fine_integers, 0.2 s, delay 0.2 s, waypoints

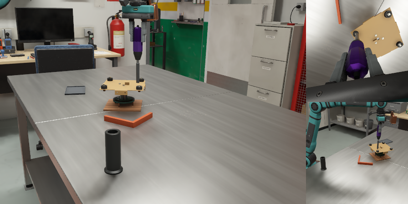R 740 243 292, 0 0 -100, -64 77 0, 34. Base. Camera 198 -794 398, 49 82 -29, 86 -51 2
74049,24284,29234,10671,-29526,6,3361,0,0,0

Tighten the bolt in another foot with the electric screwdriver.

67106,29583,29980,10689,-29526,-2,2352,-2,-65,0
